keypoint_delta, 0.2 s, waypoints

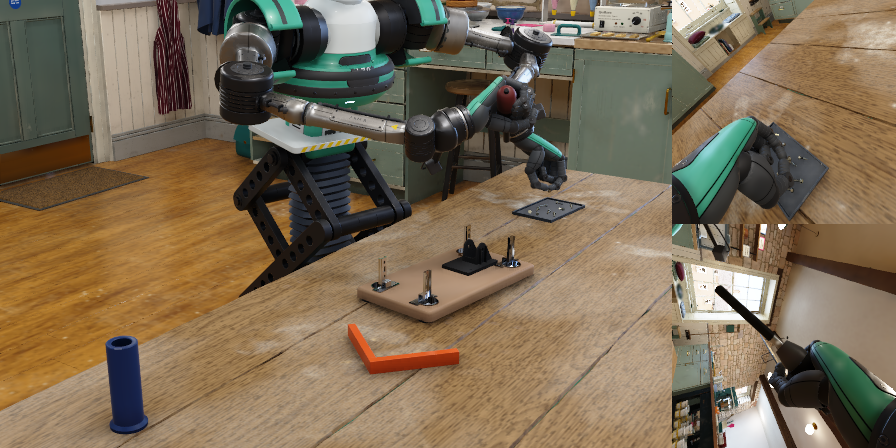R 348 301 1519, 97 16 -17, 23 -67 71, 0, tips 35 62 103, 20 36 70, 5 35 71, -9 30 68, -22 29 67. L 448 546 1884, 0 97 -25, -91 -11 -40, 0, tips 18 -40 106, 19 -53 107, 6 -43 67, -10 -42 60, -21 -40 54. Base. Camera 594, 0 31 95, 100 1 0

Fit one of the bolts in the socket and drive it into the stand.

R500499500500501501500501500t499503499i500509489m499507483r499510481l500509477 L497496496491491475493492470t500499500i500501499m500500500r500500500l500500500 B500500500
